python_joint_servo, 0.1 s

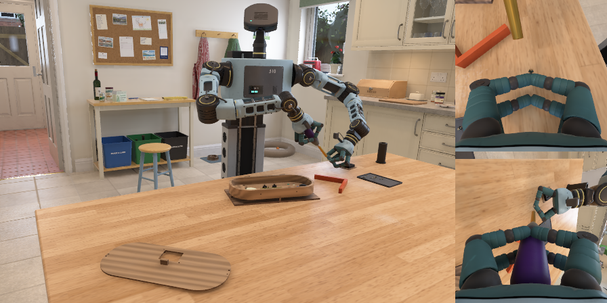R joints 60 23 -75 105 82 -60 -17, 378 118 919, -11 67 -74, 5 75 67, 0, tips 19 -8 105, 19 7 104, -19 10 106, -19 -11 106. L joints -13 74 -20 112 107 -47 3, 355 241 786, 11 -67 -73, -99 -5 -10, 0, tips 19 4 108, 19 -4 108, -19 -6 109, -19 6 109. Torso joints 683. Base. Camera 1621 -702 1228, -91 32 -25, 33 94 2
right.servo_j([1.056, 0.398, -1.308, 1.827, 1.430, -1.049, -0.297])
right.gripper.move(0.000)
right.move_thumb(0.019, -0.008, 0.105)
right.move_index(0.019, 0.007, 0.104)
right.move_middle(-0.019, 0.010, 0.106)
right.move_ring(-0.019, -0.011, 0.106)
left.servo_j([-0.231, 1.296, -0.348, 1.949, 1.875, -0.822, 0.046])
left.gripper.move(0.000)
left.move_thumb(0.019, 0.004, 0.108)
left.move_index(0.019, -0.004, 0.108)
left.move_middle(-0.019, -0.006, 0.109)
left.move_ring(-0.019, 0.006, 0.109)
torso.move(0.683)
base.move(0.000, 0.000, 0.000)

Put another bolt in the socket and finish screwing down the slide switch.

right.servo_j([1.066, 0.385, -1.332, 1.813, 1.426, -1.027, -0.292])
right.move_thumb(0.019, -0.001, 0.101)
right.move_index(0.019, -0.002, 0.097)
right.move_middle(-0.019, -0.002, 0.096)
right.move_ring(-0.019, 0.001, 0.096)
left.servo_j([-0.257, 1.299, -0.335, 1.937, 1.942, -0.812, 0.113])
left.move_thumb(0.019, 0.002, 0.107)
left.move_index(0.019, -0.001, 0.106)
left.move_middle(-0.019, -0.002, 0.106)
left.move_ring(-0.019, 0.003, 0.106)
